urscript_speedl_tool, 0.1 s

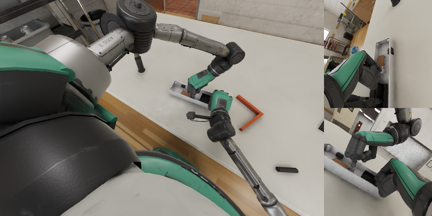R 201 456 291, 12 83 55, 33 -56 76, 0, tips 21 44 80, 17 48 125, 6 43 74, -10 40 66, -22 38 60. L 125 456 335, 2 99 -13, 100 -2 4, 0, tips 21 -44 80, 17 -49 125, 6 -44 74, -10 -40 66, -22 -39 59. Base. Head 35 54. Camera 493, -8 87 48, 100 9 0

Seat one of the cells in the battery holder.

speedl(in_tool([-0.001, -0.005, -0.005, 0.00, 0.00, 0.00]), a=5) # right
rq_move(255) # right
set_thumb([0.000, 0.000, 0.000]) # right
set_index([0.000, 0.000, 0.000]) # right
set_middle([0.000, 0.000, 0.000]) # right
set_ring([0.000, 0.000, 0.000]) # right
set_little([0.000, 0.000, 0.000]) # right
speedl(in_tool([0.000, 0.000, 0.000, 0.00, 0.00, 0.00]), a=5) # left
rq_move(255) # left
set_thumb([0.000, 0.000, 0.000]) # left
set_index([0.000, 0.000, 0.000]) # left
set_middle([0.000, 0.000, 0.000]) # left
set_ring([0.000, 0.000, 0.000]) # left
set_little([0.000, 0.000, 0.000]) # left
set_base([0.000, 0.000, 0.00])
set_head([0.00, 0.00])
